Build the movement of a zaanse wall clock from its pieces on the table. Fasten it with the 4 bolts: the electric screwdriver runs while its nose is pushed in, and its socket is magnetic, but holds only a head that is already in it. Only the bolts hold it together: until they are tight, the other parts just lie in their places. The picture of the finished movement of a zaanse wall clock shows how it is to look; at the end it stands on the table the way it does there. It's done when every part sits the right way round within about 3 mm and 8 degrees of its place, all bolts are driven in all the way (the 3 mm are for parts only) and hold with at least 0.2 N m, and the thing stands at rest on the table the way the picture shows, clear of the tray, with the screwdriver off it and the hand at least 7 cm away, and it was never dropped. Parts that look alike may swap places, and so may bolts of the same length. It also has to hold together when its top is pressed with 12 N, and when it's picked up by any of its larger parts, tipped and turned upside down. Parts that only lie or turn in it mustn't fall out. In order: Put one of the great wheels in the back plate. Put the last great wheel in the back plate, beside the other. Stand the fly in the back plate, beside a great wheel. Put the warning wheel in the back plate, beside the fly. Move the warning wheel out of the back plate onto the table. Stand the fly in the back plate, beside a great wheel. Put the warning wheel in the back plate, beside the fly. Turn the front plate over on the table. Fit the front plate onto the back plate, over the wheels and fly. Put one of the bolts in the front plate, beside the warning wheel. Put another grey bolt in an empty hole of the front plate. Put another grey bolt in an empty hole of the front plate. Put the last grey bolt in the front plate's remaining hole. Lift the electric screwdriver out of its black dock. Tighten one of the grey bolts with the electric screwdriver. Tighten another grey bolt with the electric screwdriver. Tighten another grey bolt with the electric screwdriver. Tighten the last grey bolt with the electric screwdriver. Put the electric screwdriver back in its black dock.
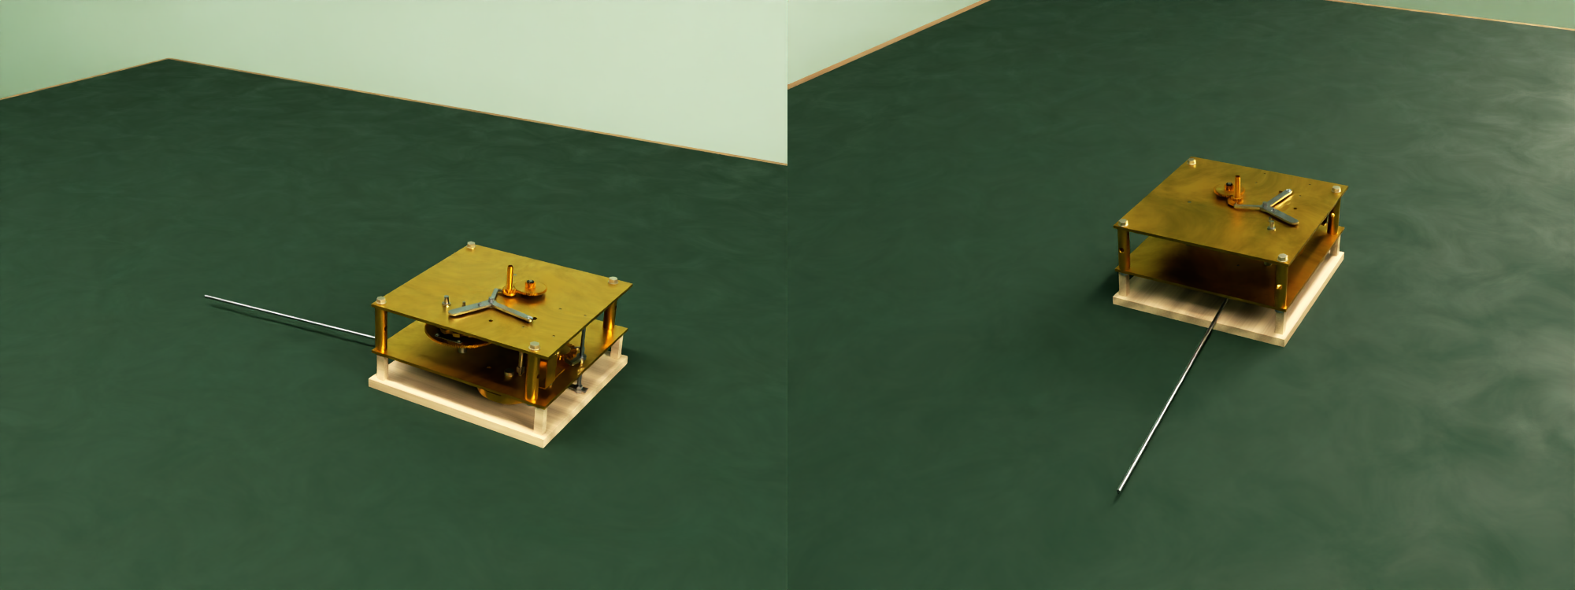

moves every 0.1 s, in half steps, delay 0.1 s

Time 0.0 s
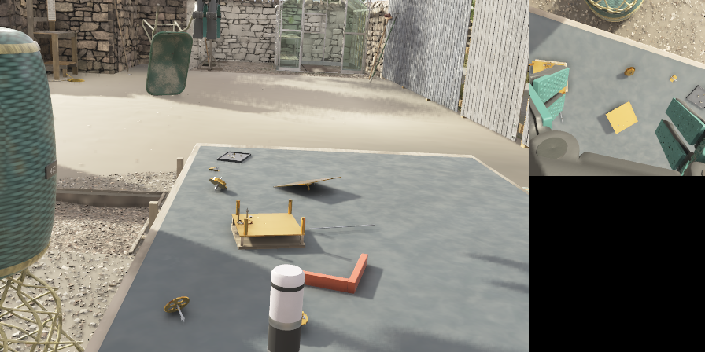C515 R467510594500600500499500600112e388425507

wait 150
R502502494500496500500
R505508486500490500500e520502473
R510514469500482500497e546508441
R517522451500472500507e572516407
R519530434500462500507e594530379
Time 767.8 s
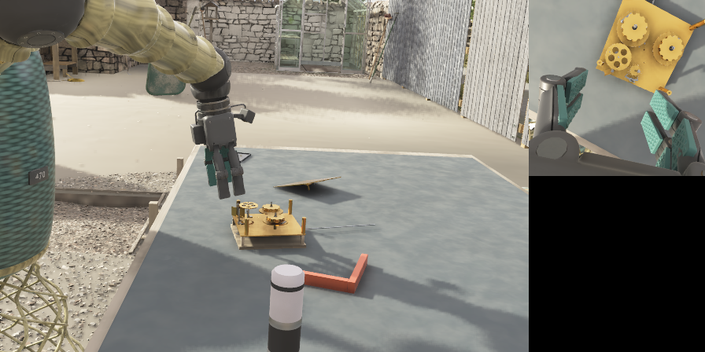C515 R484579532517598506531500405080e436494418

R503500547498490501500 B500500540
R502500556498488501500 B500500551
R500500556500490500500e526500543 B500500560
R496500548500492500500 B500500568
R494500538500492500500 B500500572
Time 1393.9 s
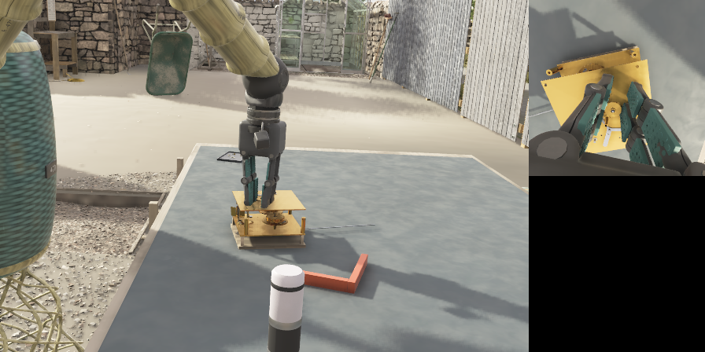C515 R501582527500600500405500530021e440462444

R498498500500500500500
R500498502
hold
hold
hold
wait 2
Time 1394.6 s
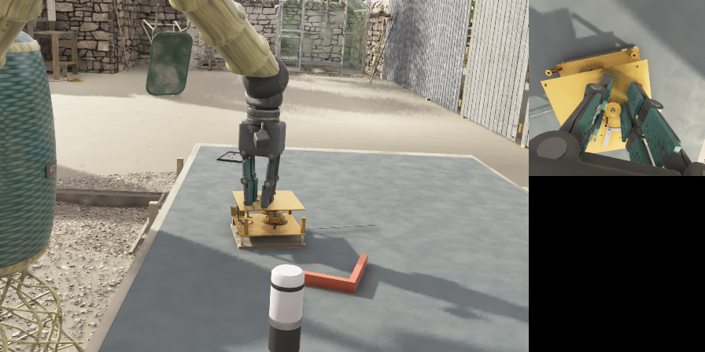C515 R501582527500600499405500530021e440461444

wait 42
R500496500498500498500
R498494498498498494500
R498492498495496492500
R498490498493496488500
R500490498491494487500e483478519
R498492496491494487500
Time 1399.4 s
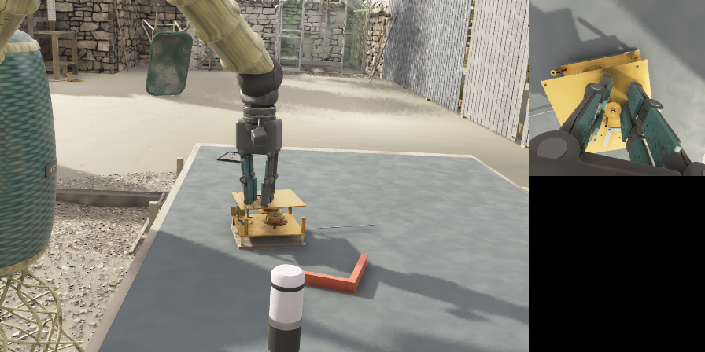C515 R501581526505600496404506528021e438458447

R500494496493494488500
R500496498493496490500
R498498500496498494500
R498500500
R500500498500500498500
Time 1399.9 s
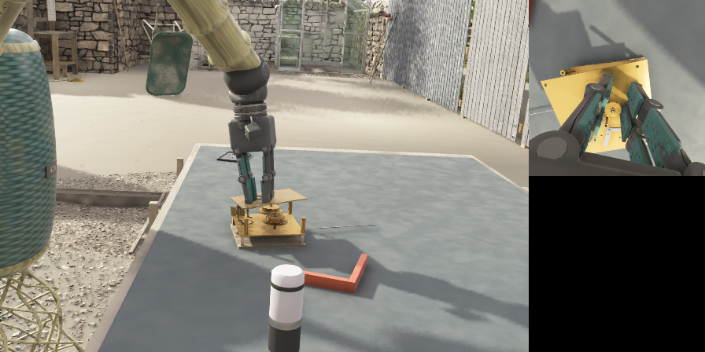C515 R501580525515598489404517523021e435453453

R500498500
hold
hold
hold
hold
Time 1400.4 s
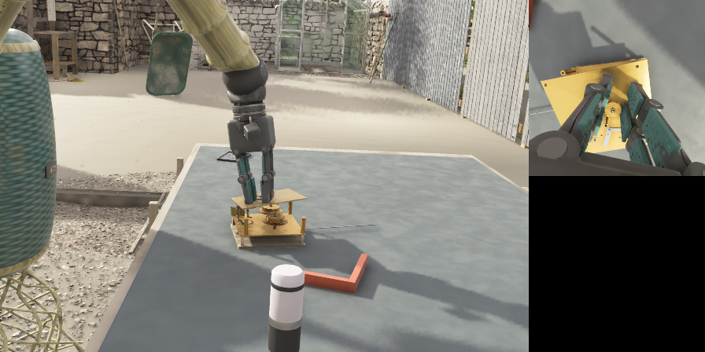C515 R501580525516598489404518523021e435453453

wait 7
R500500500
hold
R500502502
hold
R500500500
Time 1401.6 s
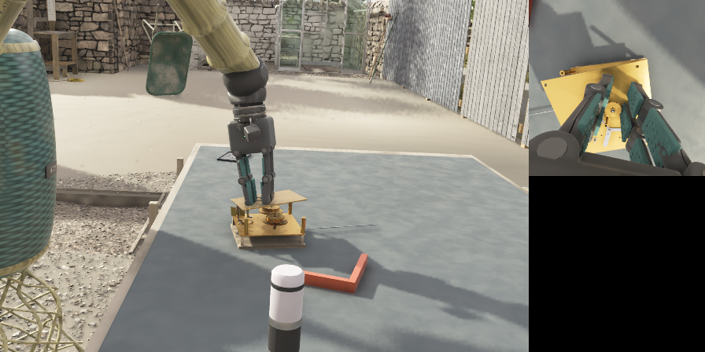C515 R501581525516598489404518523021e435453453

R500500500
hold
R498500500
R498502500
R500502500
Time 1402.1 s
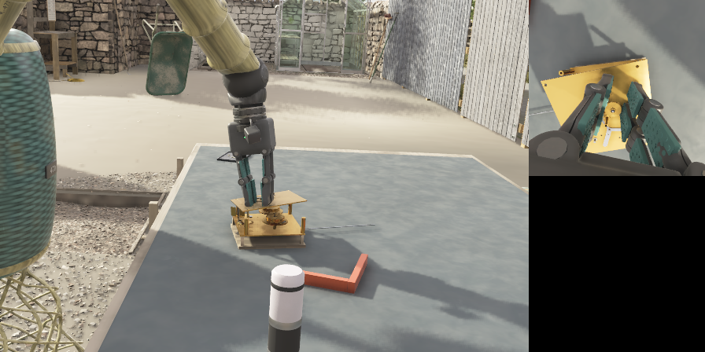C515 R501582525516598489404518523021e435453453

R500502500
R500502500
R500498500500500500500
hold
hold
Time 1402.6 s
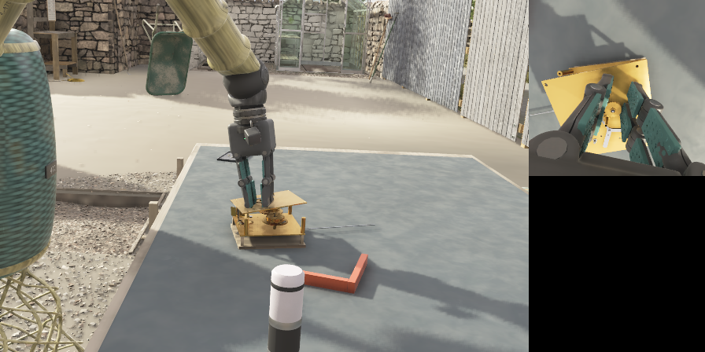C515 R501582525515598490404517523021e436454453

R500498502500500498500
hold
R498498500
hold
hold
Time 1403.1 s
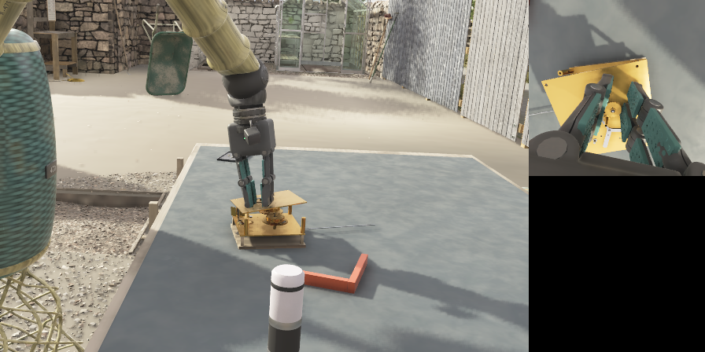C515 R501582525515598490404518523021e435453453

hold
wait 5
R500496502
R502494502498502498500
R502496500502502500500
R500502498512500503500
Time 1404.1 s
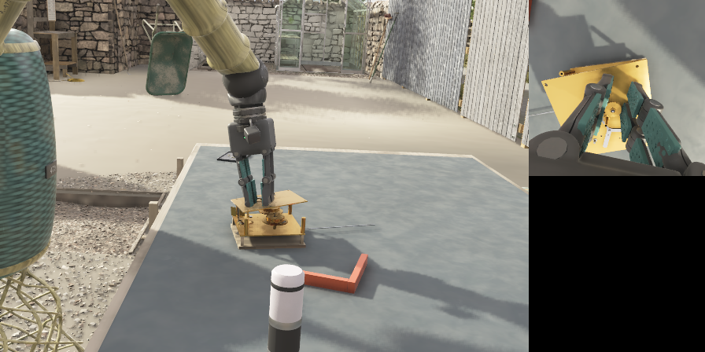C515 R501582525516598489404518523021e435453454

R500506496518500505500
R502504494518500505500
R502502498514500503500
R500502500510500501500
hold
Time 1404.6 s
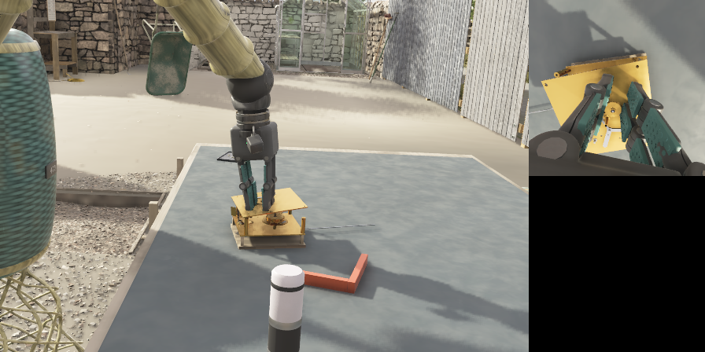C515 R501583524512599502404511525021e436459443

R500500500502500500500
hold
hold
hold
R498498502
hold
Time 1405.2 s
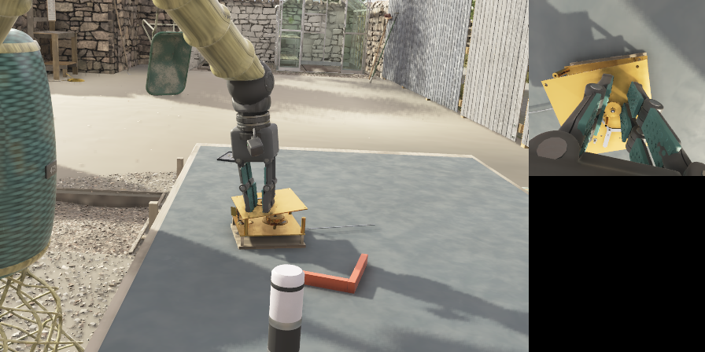C515 R501584524512599504404510526021e436460441

hold
hold
hold
R500498500
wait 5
R500498500502500500500
hold
R498498500504500498500
hold
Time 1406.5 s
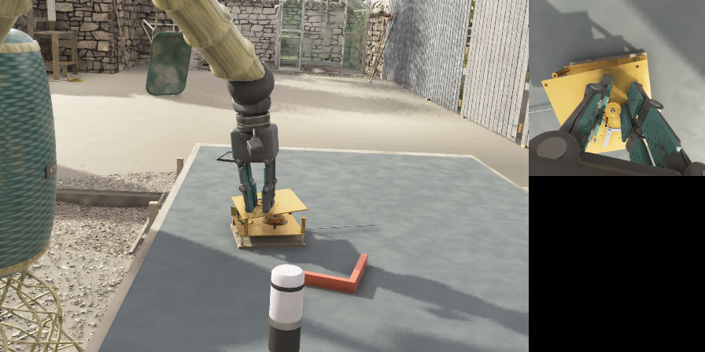C515 R501584524512599504404510526021e436460441

hold
hold
hold
R500498500500500500500
hold
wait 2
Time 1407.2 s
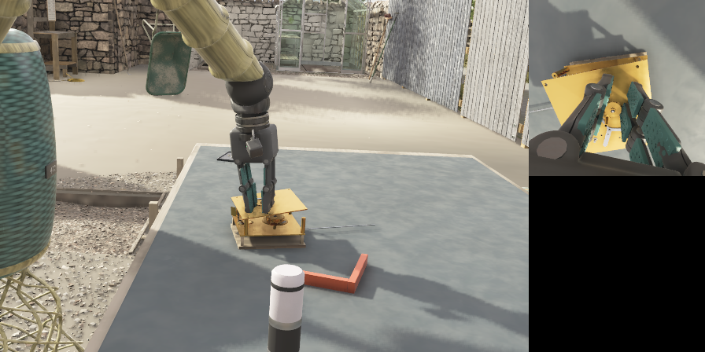C515 R501584524512599505404511526021e436460440

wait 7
R498496502500500498500
R498498502498500496500
R498500502496500498500
hold
hold
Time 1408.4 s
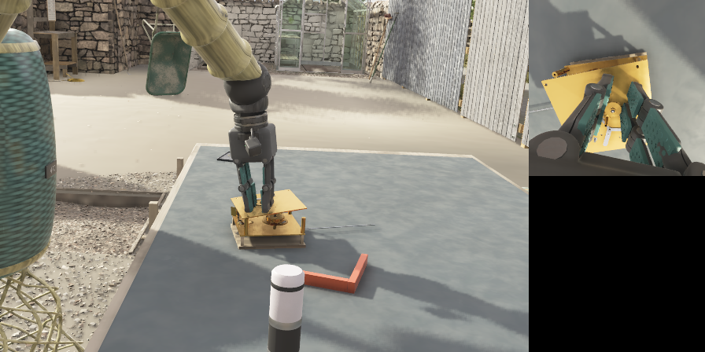C515 R501584524513599503404512525021e435459442

R500500502500500498500
R500498502
hold
hold
hold
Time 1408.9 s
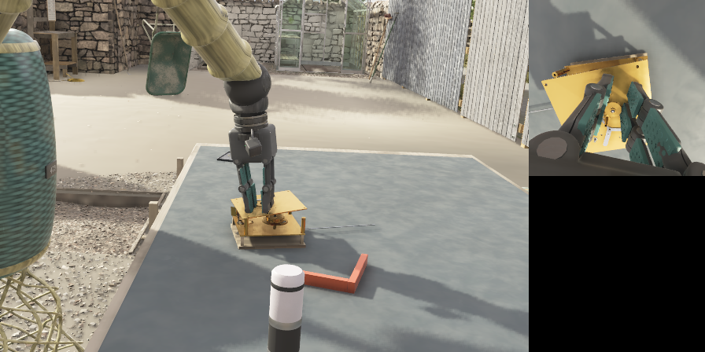C515 R501584524514599502404513525021e435458443

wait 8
R500500500500500498500
R500500500498500498500
hold
hold
hold
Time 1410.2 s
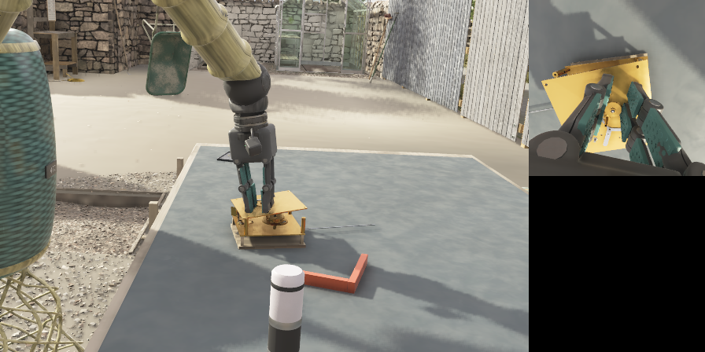C515 R501584524514599502404513525021e435458444

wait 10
R500502500500500498500
R498502500500502498500
R498502500500504498500
R498502500500504498500
R498502498500504498500
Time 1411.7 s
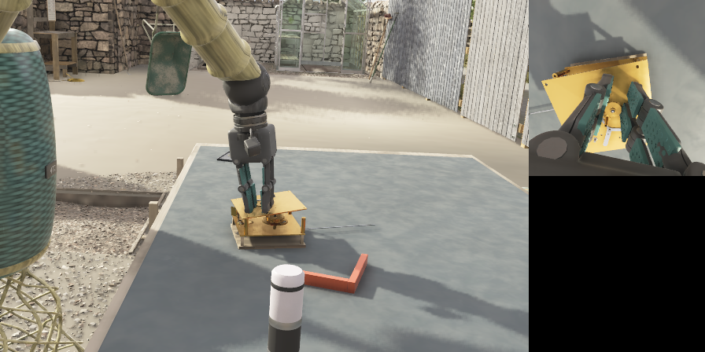C515 R501584524514599501404513526021e435457444

R498502498500504498500
R498502498500504500500e502500504
R498502498498504502500
R498502498498506502500
R498502500498504502500
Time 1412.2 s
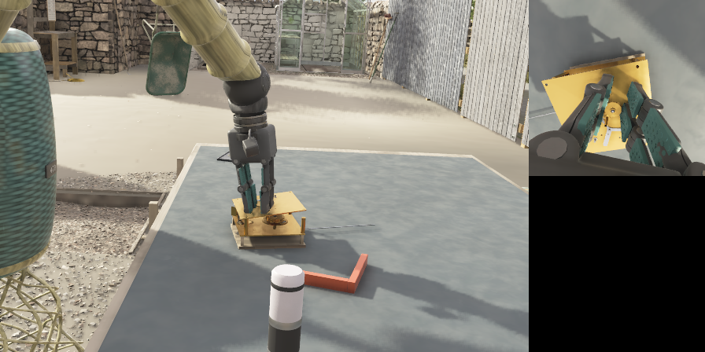C515 R501584524513599501405512530021e435457444

hold
R500502502498498502500
R500502502498498504500
R500502502498498506500
R500504502498498506500
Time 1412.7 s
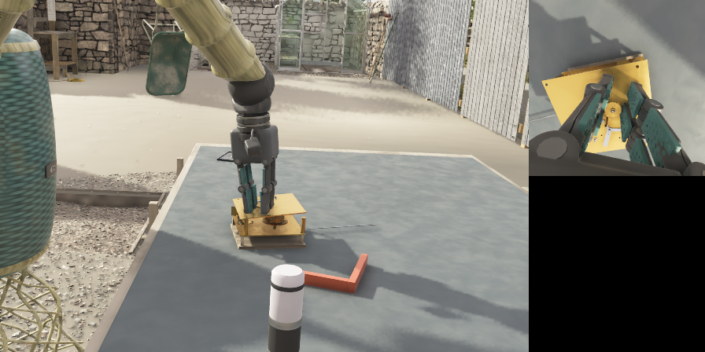C515 R501585524510600500405509531021e437458444

R500502500498500504500
R500502500498500504500
Re508508501
R500500500498500500500
hold
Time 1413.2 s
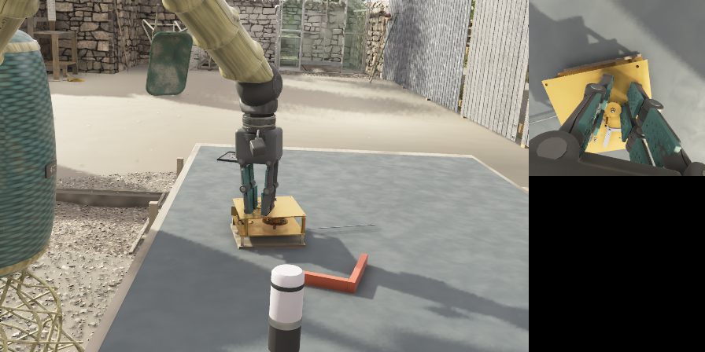C515 R501585524504600500405504531021e439461444

hold
hold
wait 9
R500500500498500500500
R500500502496500502500
R500502502496500504500
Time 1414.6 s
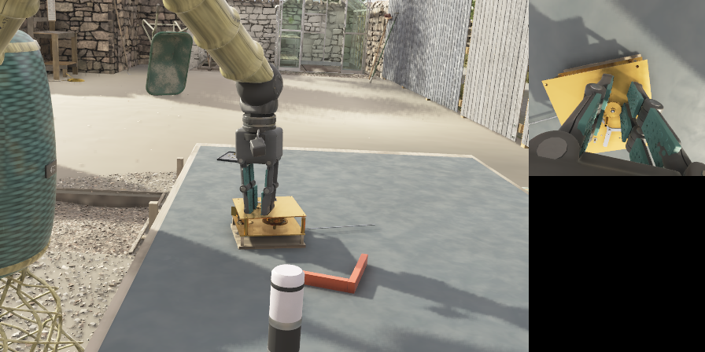C515 R501585524504600499405504531021e439460444

R500502502496500504500
hold
R500502500498500500500
hold
hold
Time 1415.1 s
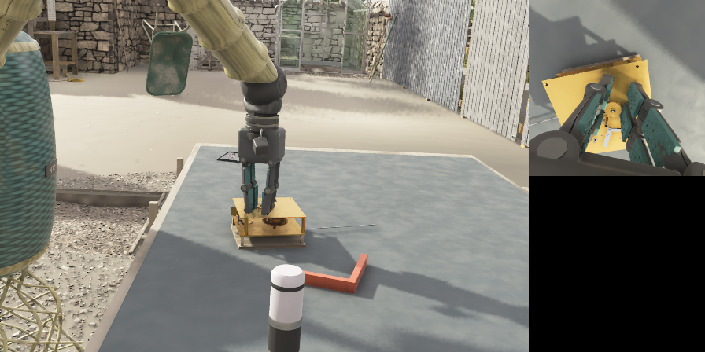C515 R501585524501600497405502531021e440461445

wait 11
R500502500498498496500
R500500502497498492500
R498500502499498490500
R498500502499500490500
R498500500501500490500e488490503
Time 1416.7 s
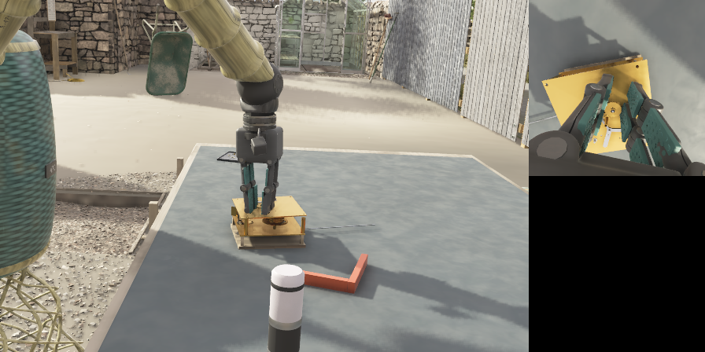C515 R501585524505600497405506529021e439460446

R498498500501500490500
R498498500499502492500
R498500500500504494500
hold
R500502500498504500500
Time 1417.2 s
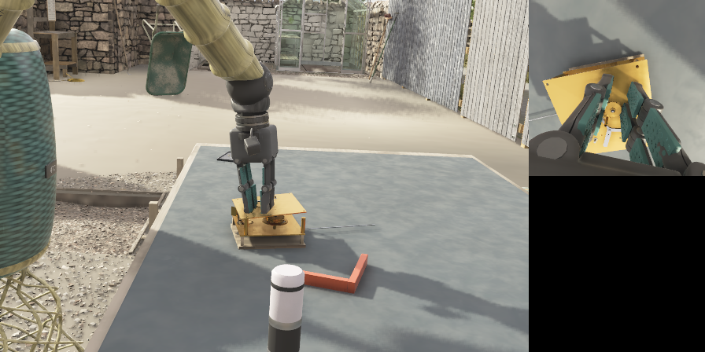C515 R501584524513599499406512531021e436457446

R500502500498502502500
R500502502498498502500
R500502502496498504500
R500502502496500506500
R502502502498500506500
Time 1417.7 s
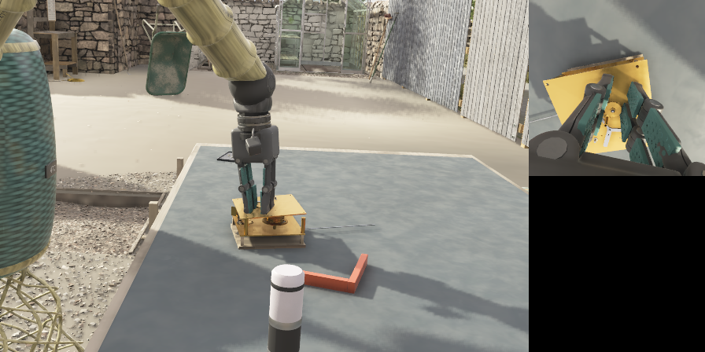C515 R501585524509600498405509531021e437458446

R500502502498500504500
hold
R500500502498500500500
hold
hold
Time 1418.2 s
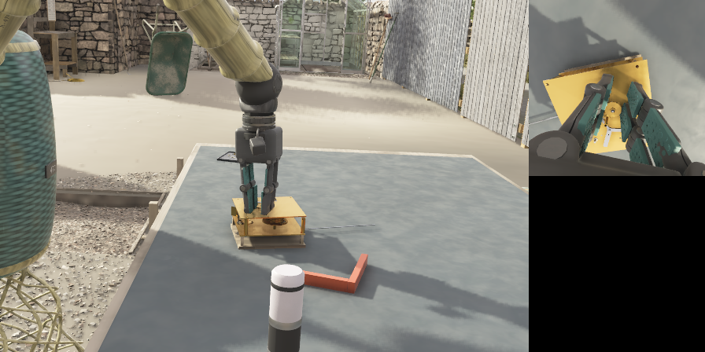C515 R501585524505600497405505531021e439459446

R500502500
hold
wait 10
R500502500496502500500
R500502500496502502500
R500502502496500502500
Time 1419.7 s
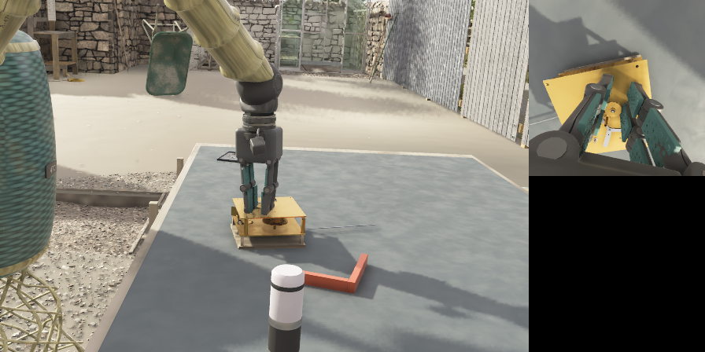C515 R501585524504600497405505531021e439459446

hold
R500502500498500500500
hold
hold
hold
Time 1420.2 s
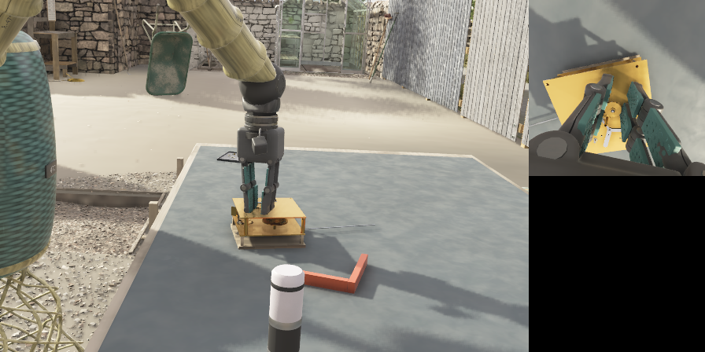C515 R501585524502600496405503531021e440460447

hold
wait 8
R500500500500500494500
R500500500499498490500e490492505
R498498502499498488500
R498500500499500490500
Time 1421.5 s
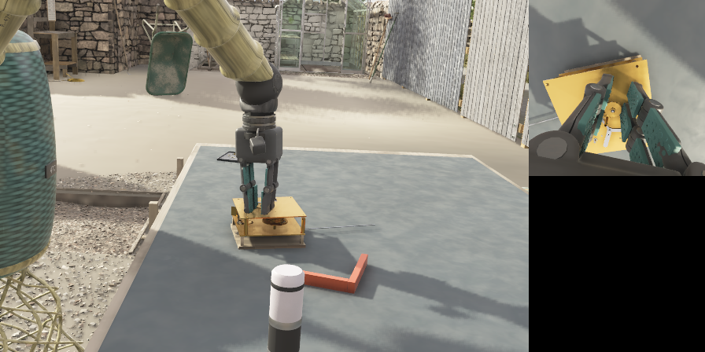C515 R501585524507600496405508530021e438458447

R498500500499500490500
R498498500499500492500
R498498500499502492500
R498500498500504494500
R498500500500504498500
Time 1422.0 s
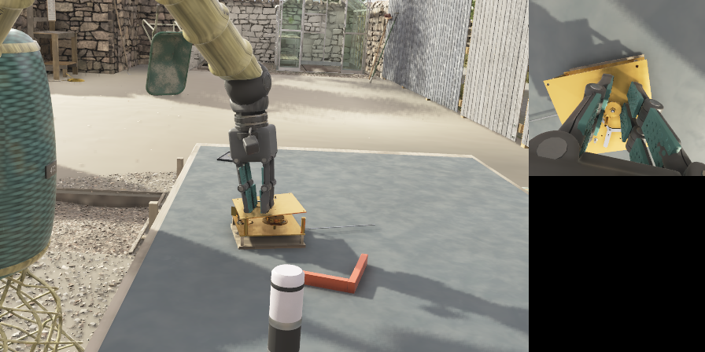C515 R501584524514599497406514531021e435456447

hold
R500502502498500502500
R502502502498498504500
R502502502496498506500
R502502502496500506500
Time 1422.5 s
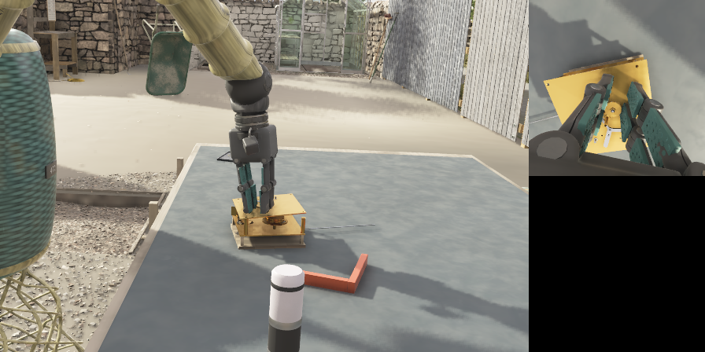C515 R501584524511599497406511531021e437457447

R502502502498500504500
R500502500498500504500
R500500500
hold
hold
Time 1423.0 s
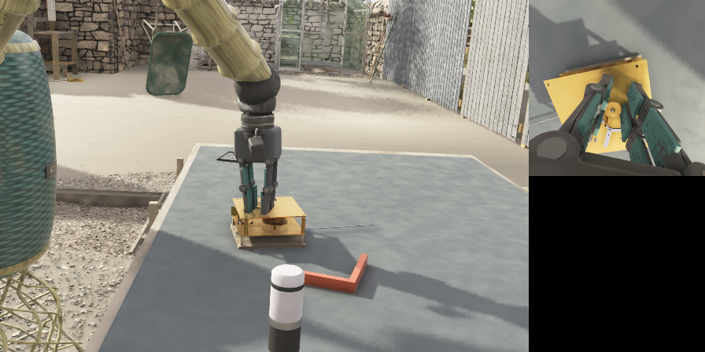C515 R501585524506600496405507531021e438459447

hold
hold
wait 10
R500502502498500500500
R502502502496502502500
R502504502496502504500
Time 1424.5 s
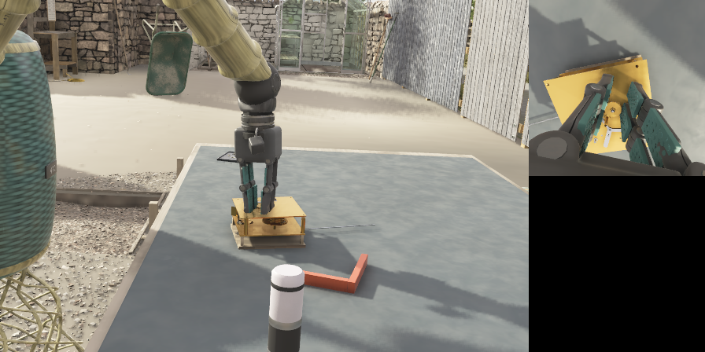C515 R501585524505600496405507531021e439459447

R502504502498500502500
hold
hold
hold
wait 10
R500502500
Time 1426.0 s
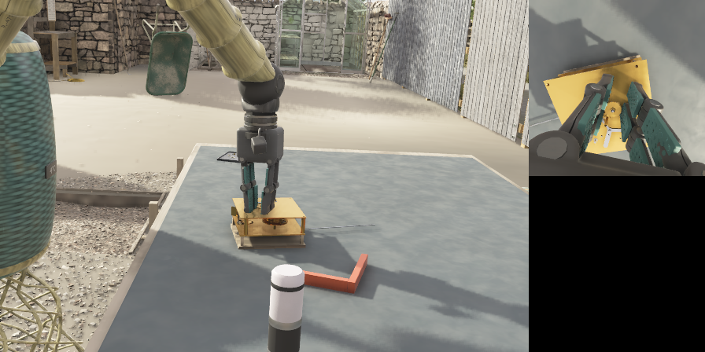C515 R501585524503600495405504531021e440460447

R498500500497500492500
R498498500499498490500e490488507
R496500500499498490500
R498500500501500490500
R498498500499500490500
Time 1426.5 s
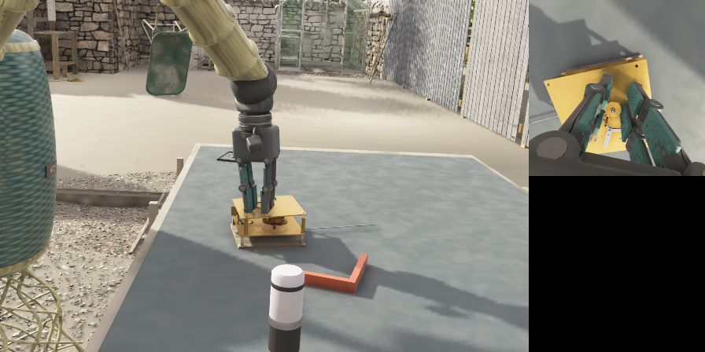C515 R501585524510599496405510531021e438457448

R498498500499500492500
R498500498500504494500
R498500498500506494500
hold
R500500500498500500500
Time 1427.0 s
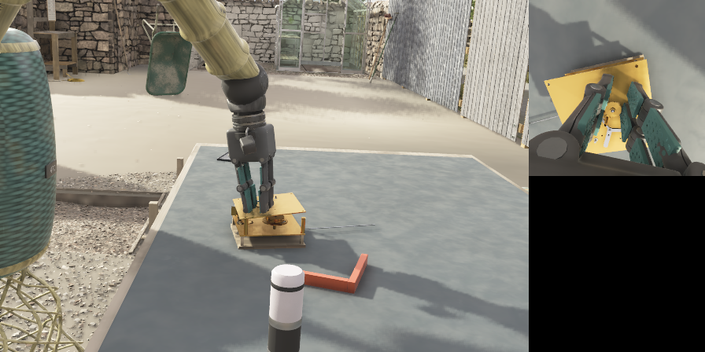C515 R500584524515599497407516533021e435454449

R502502500496498504500
R502502502496498504500
R500502502496498506500
R500502502498498506500
R500502500498500504500e510512497
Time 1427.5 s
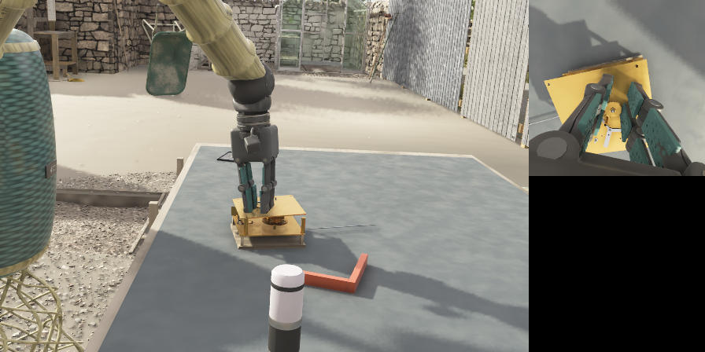C515 R501584524510599495406511532021e437456449

R500500500498500502500
hold
R500500500498500500500
hold
hold
hold
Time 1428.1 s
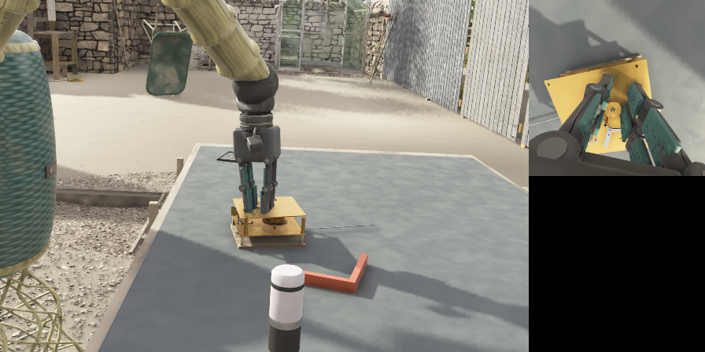C515 R501585524507600495406509532021e438458448

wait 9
R500502500498500500500
R500502502
R500504502498500502500
R500504502496500504500
hold
R500504500
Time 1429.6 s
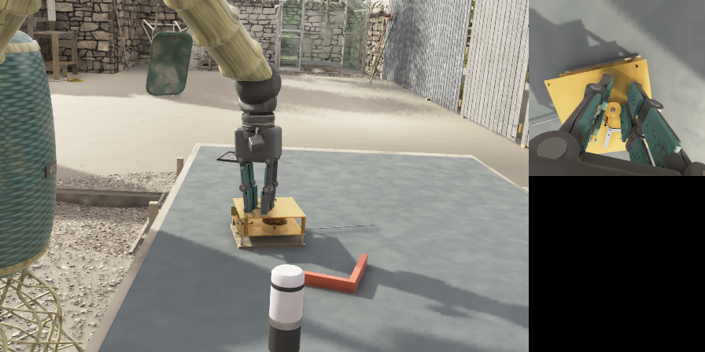C515 R501585524505600495405506532021e439459448

hold
hold
hold
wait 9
R500502502498500498500
R498502502498500494500
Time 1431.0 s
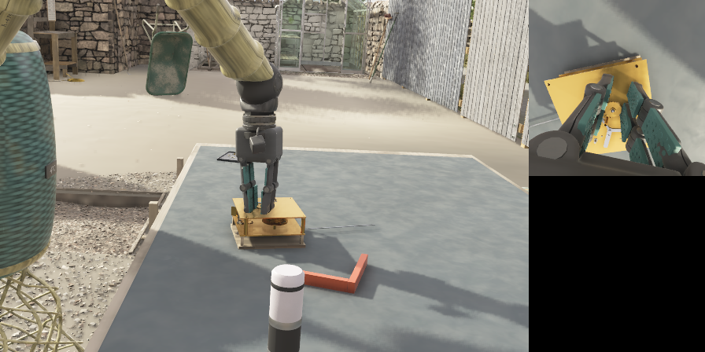C515 R501585524504600495405506532021e439459448

R498500502499500490500
R498500502499500490500
R498500500499500490500
R498500500499500490500
R496500500499500490500
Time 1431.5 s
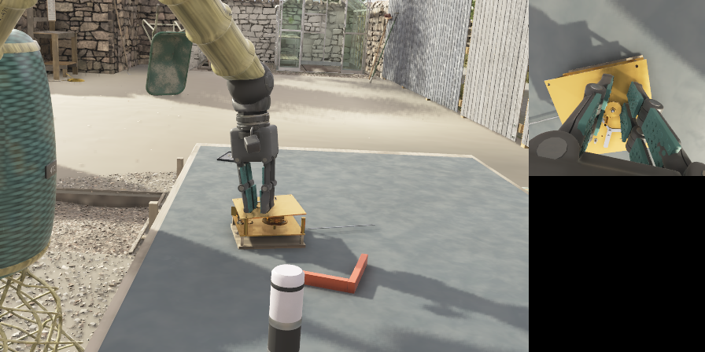C515 R501584524512599495406513532021e437456449

R498500500500502494500
R498500500500504496500
R498502500498504498500
R498502502498500500500
R500502502498498502500
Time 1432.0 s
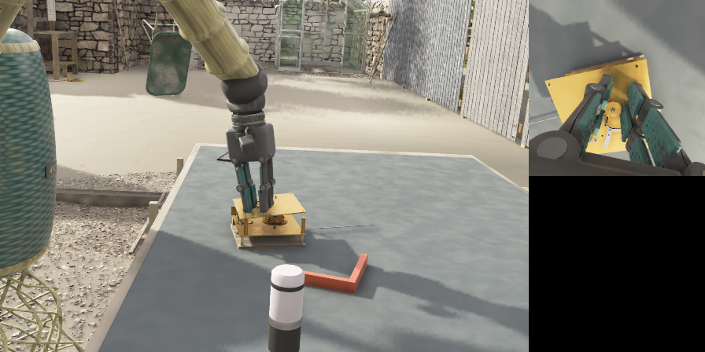C515 R500584524515599496407516533021e434454450

R500502502496498504500
R500504502496500506500
R500504502496500506500
R500502502498500504500
R500502502498500502500
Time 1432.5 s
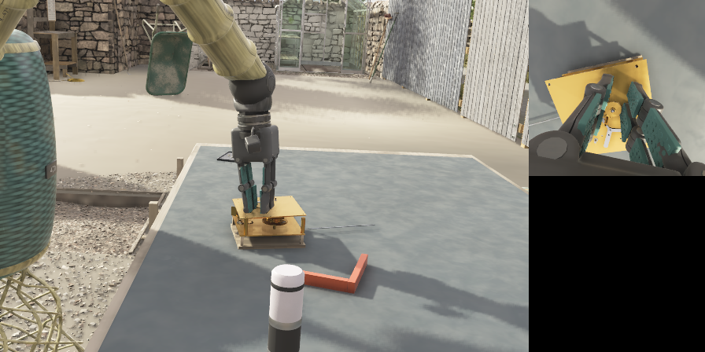C515 R501585524509599494406511532021e437456449

R500502502498500502500
hold
hold
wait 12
R500502498498502500500
R500502498496502502500
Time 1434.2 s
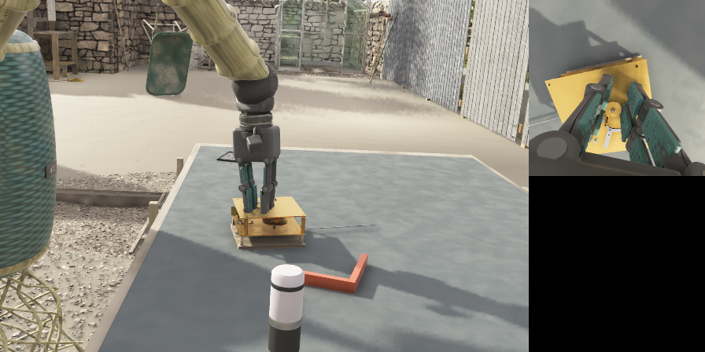C515 R501585524508600494406509532021e438457449

R500502500496500504500
hold
hold
R500502500
hold
hold
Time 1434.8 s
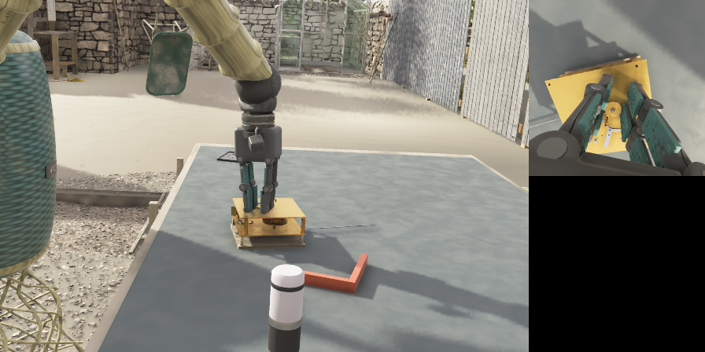C515 R501585524505600494406507532021e439458449

hold
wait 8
R500502498498500498500
R500502500500500494500
R498500500499498490500
R498500500499498488500e488488507
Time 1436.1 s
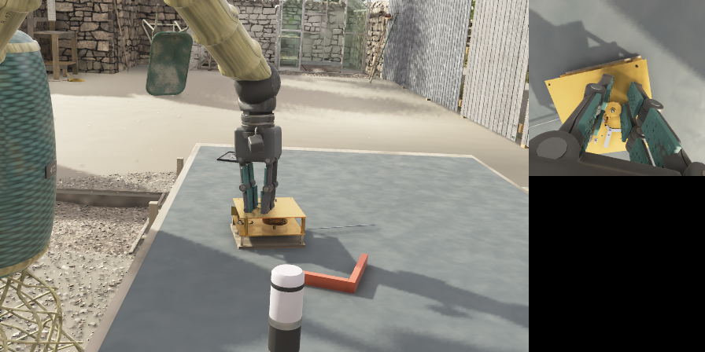C515 R501585524507600494406508532021e438457449

R498500500499500490500
R498500500499500490500
R498500500499500490500
R498498498499500490500
R498500498499502492500
